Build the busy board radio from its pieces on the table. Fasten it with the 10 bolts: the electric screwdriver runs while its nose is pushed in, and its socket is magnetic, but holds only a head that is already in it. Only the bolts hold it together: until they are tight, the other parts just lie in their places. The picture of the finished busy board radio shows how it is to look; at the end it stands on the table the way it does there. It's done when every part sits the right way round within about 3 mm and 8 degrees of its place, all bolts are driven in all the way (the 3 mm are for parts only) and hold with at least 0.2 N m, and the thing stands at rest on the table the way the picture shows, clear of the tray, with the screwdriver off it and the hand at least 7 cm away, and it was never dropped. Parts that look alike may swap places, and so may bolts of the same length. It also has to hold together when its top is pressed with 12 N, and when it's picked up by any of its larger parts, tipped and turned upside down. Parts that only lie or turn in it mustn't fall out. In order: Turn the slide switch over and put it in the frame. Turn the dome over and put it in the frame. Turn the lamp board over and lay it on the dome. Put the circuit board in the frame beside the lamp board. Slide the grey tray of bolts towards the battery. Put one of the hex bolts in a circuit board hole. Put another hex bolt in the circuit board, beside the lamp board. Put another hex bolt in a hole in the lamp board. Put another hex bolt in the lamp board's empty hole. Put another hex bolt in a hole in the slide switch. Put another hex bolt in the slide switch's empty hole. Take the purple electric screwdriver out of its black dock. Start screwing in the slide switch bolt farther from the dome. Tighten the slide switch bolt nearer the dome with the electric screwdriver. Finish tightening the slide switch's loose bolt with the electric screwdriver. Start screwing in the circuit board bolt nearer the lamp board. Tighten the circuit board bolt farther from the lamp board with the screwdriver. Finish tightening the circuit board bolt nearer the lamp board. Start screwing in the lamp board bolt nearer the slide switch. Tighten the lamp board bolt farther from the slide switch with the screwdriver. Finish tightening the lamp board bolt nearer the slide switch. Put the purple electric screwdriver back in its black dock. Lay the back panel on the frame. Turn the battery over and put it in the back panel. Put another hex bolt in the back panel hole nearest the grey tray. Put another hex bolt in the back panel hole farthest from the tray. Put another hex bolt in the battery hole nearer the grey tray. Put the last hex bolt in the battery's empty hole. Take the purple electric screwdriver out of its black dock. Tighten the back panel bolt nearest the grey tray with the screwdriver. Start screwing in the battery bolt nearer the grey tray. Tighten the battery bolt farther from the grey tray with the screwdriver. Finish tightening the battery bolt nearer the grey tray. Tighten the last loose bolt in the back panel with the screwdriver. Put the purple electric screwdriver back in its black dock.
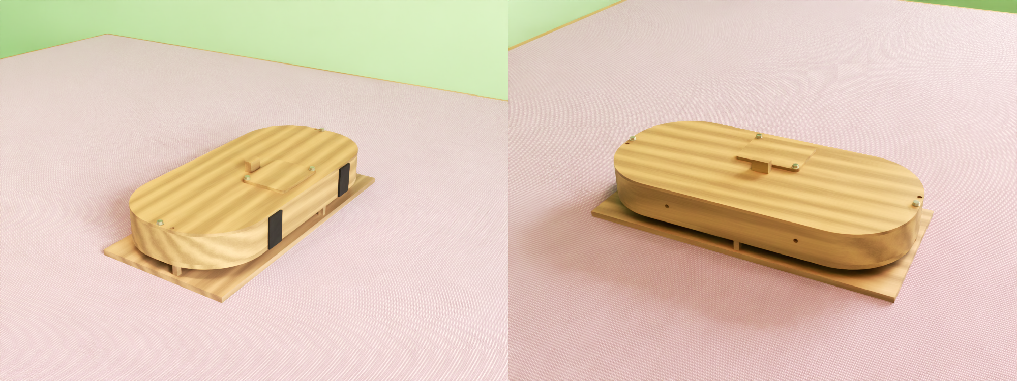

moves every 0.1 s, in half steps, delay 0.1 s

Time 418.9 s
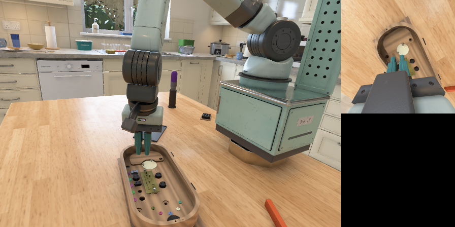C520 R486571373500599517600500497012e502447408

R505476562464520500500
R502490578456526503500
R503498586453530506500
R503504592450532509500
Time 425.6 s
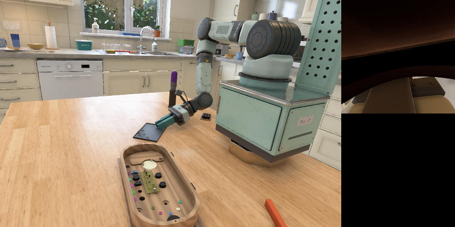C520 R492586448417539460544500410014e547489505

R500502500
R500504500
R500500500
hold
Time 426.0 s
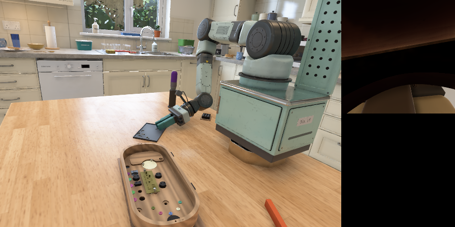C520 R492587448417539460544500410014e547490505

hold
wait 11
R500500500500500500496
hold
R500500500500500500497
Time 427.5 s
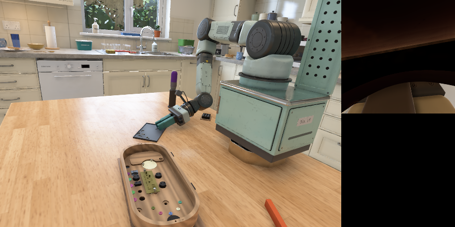C520 R492587448417539460544500410010e547490505

hold
R500500500500500500497
hold
hold
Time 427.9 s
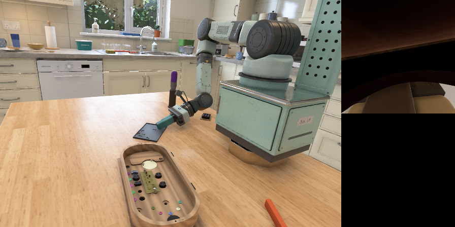C520 R492587448417539460544500410000e547490505

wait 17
R500500500500500500520
hold
hold
hold
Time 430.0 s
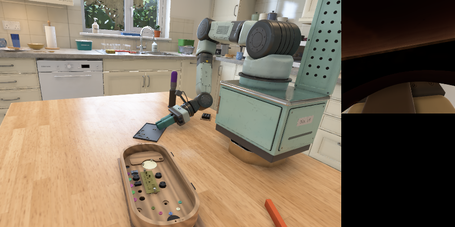C520 R492587448417539460544500410015e547490505

hold
hold
R500496500
R500490500
R500478500502500499500
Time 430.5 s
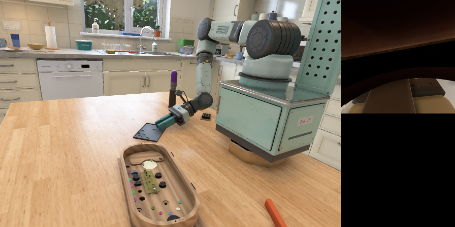C520 R492586448417539460544500410020e547489505

R500468500504498501500
R497460499513492500540
R495460498522484496540
R490464497533476497540
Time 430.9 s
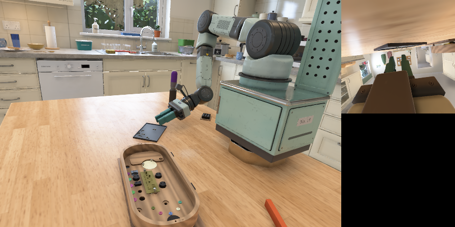C520 R492579448419542459547505412020e546482504

R488476496545466495540
R488490496553458494540
R486498496557452494540e442422433
R485502499558450496500
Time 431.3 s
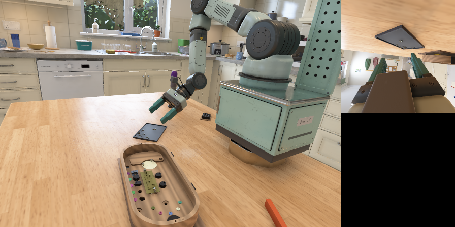C520 R490575447432559457568529433076e536464494

R485502499556448495500
R487502498554446496500
R487504498551444495500
R485504501551442495500e461460425
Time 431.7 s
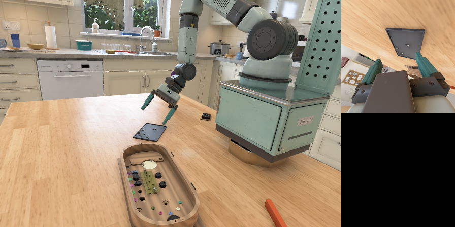C520 R487576447449577461586545478094e525451479

R485504501549438493500
R485506501546436492500
R485506501542436492500
R485506501540436492500
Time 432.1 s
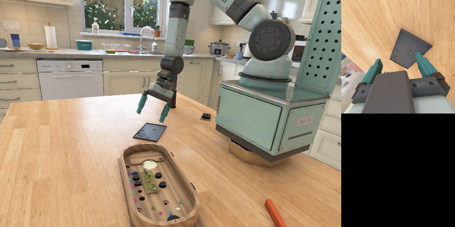C520 R484577447469591472586539532094e518444464

R485506501537438491500e464492422
R484506502534436488500
R483504500529436487500
R485504499527436486500
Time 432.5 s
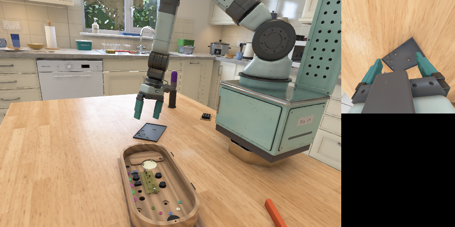C520 R481578447486598485563520575094e510442448

R487504500522444486500
R489504500519452487500
R492504501514466491500
R494504500509480495500
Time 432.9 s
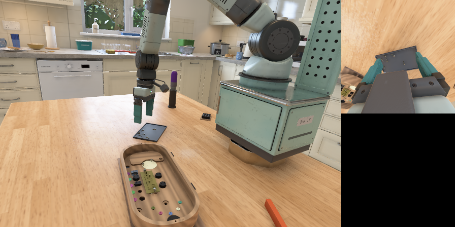C520 R478579447498600497530503595094e503445426

R498504501503492497500
hold
R500500500
hold
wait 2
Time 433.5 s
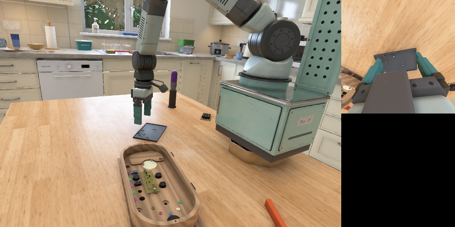C520 R477579447500600499525500597094e501447422

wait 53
R500498500
R500494500497502499500
R502490499495510498460
R503488497488520496460
R504488494480532492460
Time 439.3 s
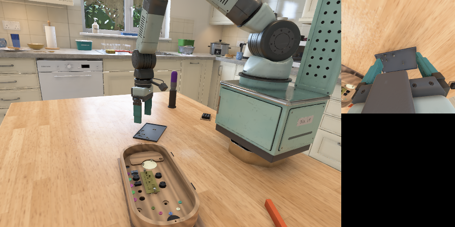C520 R478578447501600497529503596090e502446422

R506488494473546489460
R507492489466556487460e494514538
R507496489461562486500
R504498488459566485500
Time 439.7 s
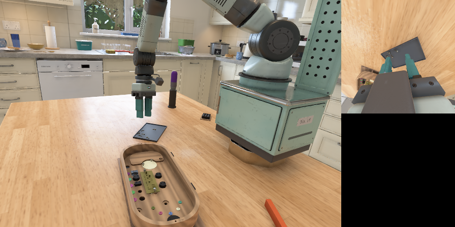C520 R479576445504597475560518578032e502447427

R504498488457568486500
R502498489458568489500
R501498491458568489500
R499496490459570491500
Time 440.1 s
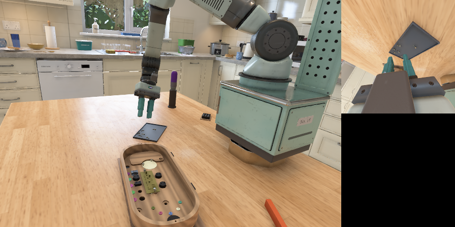C520 R479575442493585448590527533028e502451441

R497494491459568493500
R497494492460570495500
R496496495460570495500e518524564
R497496497461570497500
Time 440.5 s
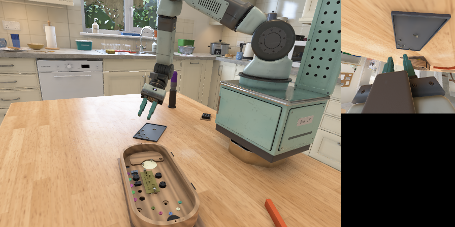C520 R479574441467568435594525478028e505455456

R496496499461572499500
R497498503464570500500
R498502505466564501500
R498510507472558504500
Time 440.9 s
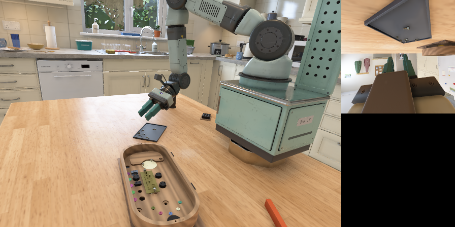C520 R478574441436552443571511430028e509461468

R500520506480546503500
R501528504485532501500
R500532500492518501500
R500530500496508501500
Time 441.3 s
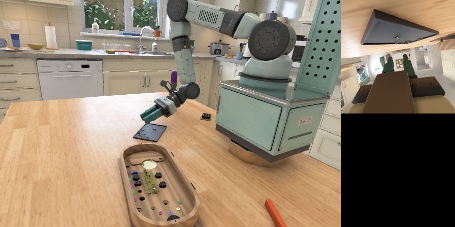C520 R478579442420544459546500411028e511474477

R500524500
R500514500
R500506500
hold
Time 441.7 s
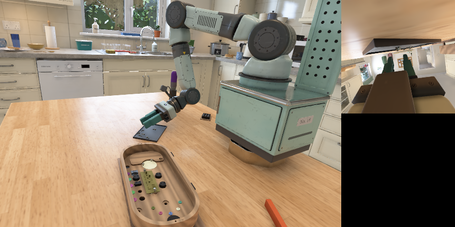C520 R478582442420543459545500411028e511478478

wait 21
R500502500500500500484
R499504498
R499508498
R499512496
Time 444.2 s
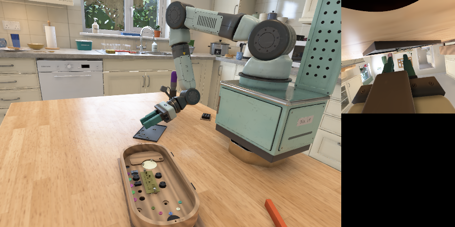C520 R478583442420543459545500411023e510478478

R499512496
R499508498
R500506500
hold
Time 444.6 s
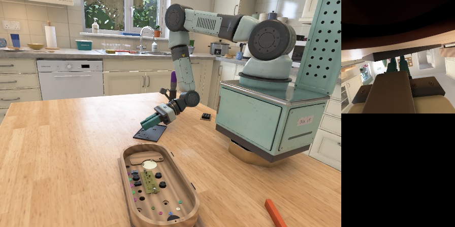C520 R478585441420543459545500411012e510481478

hold
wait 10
R501502497
hold
R499504498
